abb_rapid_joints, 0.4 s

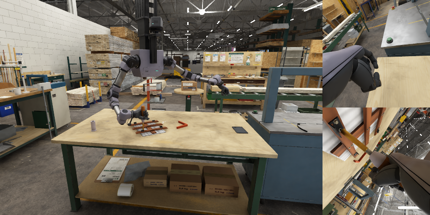R joints -17 27 79 -67 82 -28, 339 -206 919, 72 69 -9, -69 71 -12, 0, tips 35 63 103, 21 37 68, 5 36 68, -11 32 64, -25 29 62. L joints -1 61 77 31 -62 78, 425 748 992, 17 -8 -98, -24 -97 4, 2, tips 15 -34 109, 22 -59 110, 5 -43 74, -11 -40 66, -27 -37 60. Torso joints 550. Base. Camera 1532 -1012 1384, -76 59 -26, 61 79 0
T_ROB_R: MoveAbsJ [-16.9,26.5,79.4,-67.0,82.5,-28.5], vmax, fine, tool0;
T_ROB_R: g_MoveTo 0.0;
T_ROB_R: Set_thumb [35.3,63.2,103.0];
T_ROB_R: Set_index [21.1,37.3,68.3];
T_ROB_R: Set_middle [5.0,35.9,68.4];
T_ROB_R: Set_ring [-10.6,31.7,64.2];
T_ROB_R: Set_little [-25.3,29.3,61.6];
T_ROB_L: MoveAbsJ [-0.7,61.1,76.6,31.1,-61.8,78.0], vmax, fine, tool0;
T_ROB_L: g_MoveTo 1.7;
T_ROB_L: Set_thumb [15.2,-34.3,108.6];
T_ROB_L: Set_index [21.9,-58.8,109.6];
T_ROB_L: Set_middle [5.0,-43.2,74.3];
T_ROB_L: Set_ring [-11.3,-40.2,66.0];
T_ROB_L: Set_little [-27.0,-37.3,59.9];
Set_torso [550.0];
Set_base [0.0,0.0,0.0];

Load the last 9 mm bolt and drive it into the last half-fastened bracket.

T_ROB_R: MoveAbsJ [-16.6,26.6,79.1,-67.3,82.6,-28.2], vmax, fine, tool0;
T_ROB_R: Set_thumb [33.9,65.1,102.3];
T_ROB_R: Set_index [19.1,46.8,56.3];
T_ROB_R: Set_middle [8.0,45.9,57.4];
T_ROB_R: Set_ring [-8.6,43.7,52.2];
T_ROB_R: Set_little [-24.3,40.4,45.6];
T_ROB_L: MoveAbsJ [-0.7,61.1,76.6,31.1,-61.7,78.0], vmax, fine, tool0;
T_ROB_L: Set_thumb [15.3,-34.3,108.5];
T_ROB_L: Set_index [22.1,-59.1,109.8];
T_ROB_L: Set_middle [5.0,-43.5,74.0];
T_ROB_L: Set_ring [-11.6,-39.9,66.0];
T_ROB_L: Set_little [-27.3,-37.5,59.3];
